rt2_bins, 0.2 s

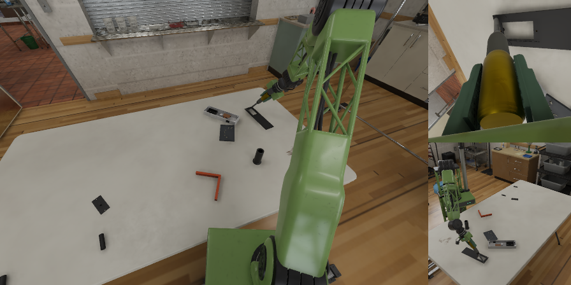R 971 -96 143, 42 41 -81, -70 -42 -58, 34. Base. Head 2 48. Camera 19 197 747, 67 2 -74, 3 -100 0

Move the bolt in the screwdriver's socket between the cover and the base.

0 128 128 128 128 128 128 255 128 128 128 128 128
